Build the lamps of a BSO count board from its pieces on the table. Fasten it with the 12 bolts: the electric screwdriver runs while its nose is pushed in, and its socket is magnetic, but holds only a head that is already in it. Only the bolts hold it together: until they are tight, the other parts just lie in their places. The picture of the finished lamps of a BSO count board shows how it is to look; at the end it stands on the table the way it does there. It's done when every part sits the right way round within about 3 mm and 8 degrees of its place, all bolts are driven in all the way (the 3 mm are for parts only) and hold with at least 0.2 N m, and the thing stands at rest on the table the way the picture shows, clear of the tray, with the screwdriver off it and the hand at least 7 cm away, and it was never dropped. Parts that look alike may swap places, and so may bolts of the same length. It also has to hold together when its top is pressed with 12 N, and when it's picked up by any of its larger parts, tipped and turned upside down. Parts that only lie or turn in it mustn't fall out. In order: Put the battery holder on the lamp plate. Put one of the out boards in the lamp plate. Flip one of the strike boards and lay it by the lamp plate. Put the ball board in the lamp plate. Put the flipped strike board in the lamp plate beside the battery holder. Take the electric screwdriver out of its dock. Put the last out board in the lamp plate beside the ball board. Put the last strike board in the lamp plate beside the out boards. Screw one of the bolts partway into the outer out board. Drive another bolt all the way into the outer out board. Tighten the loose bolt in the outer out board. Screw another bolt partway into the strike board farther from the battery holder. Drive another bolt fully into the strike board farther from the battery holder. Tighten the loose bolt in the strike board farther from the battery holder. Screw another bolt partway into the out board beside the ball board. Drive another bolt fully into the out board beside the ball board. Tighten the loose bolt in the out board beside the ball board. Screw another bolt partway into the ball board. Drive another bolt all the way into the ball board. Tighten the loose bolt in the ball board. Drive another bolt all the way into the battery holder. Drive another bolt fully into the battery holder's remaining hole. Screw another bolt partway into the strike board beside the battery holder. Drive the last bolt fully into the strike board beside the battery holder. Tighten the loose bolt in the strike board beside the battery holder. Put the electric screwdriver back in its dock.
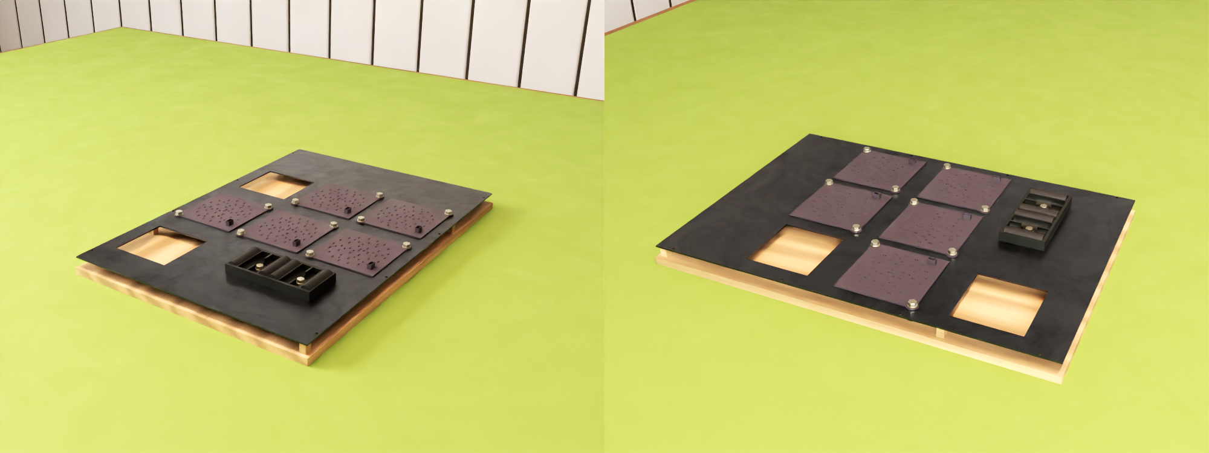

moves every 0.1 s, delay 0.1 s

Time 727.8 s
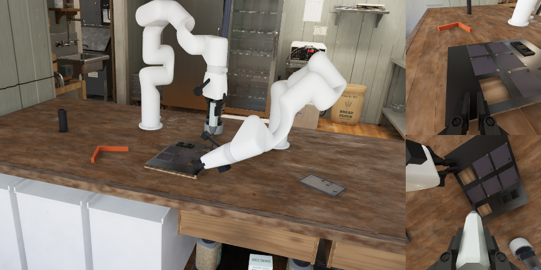C520 R513596583500600499434501575034e446510663 L499640546430554546555500583012e612548569

hold
hold
R500499500
hold
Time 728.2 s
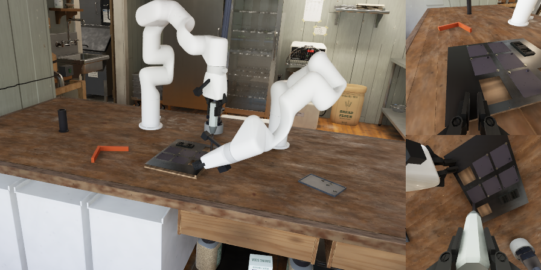C520 R513597583500600499434501575034e446510663 L499640546430554546555500583012e612548569

hold
hold
hold
hold
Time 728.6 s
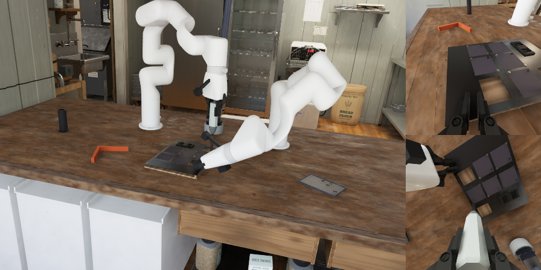C520 R513597583500600499434501575034e446510663 L499640546430554546555500583012e612548569

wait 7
R500500500
hold
R500501500
hold
R501500500
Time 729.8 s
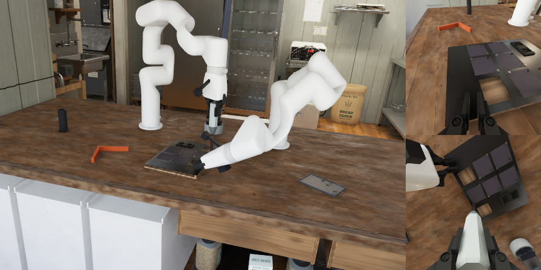C520 R513597583500600499434501575034e446510663 L499640546430554546555500583012e612548569

hold
R500500501
hold
R499500500
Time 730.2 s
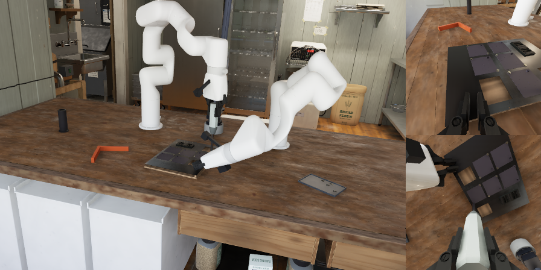C520 R513597583500600499434501575034e446510663 L499640546430554546555500583012e612548569

hold
hold
R500500500
R500501500
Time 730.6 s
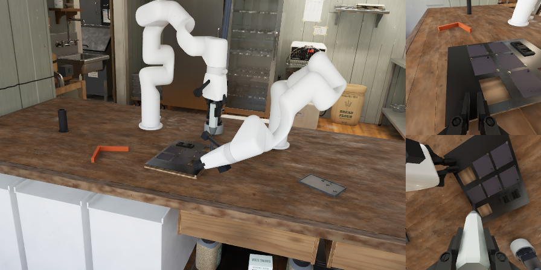C520 R513597583501600499434501575034e446510663 L499640546430554546555500583012e612548569

hold
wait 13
R500502500
R500503500
R500504500
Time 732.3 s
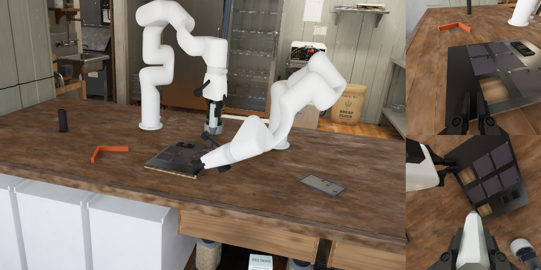C520 R513598583501600499434501575034e446510663 L499640546430554546555500583012e612548569

R500505500
hold
R500504500
hold
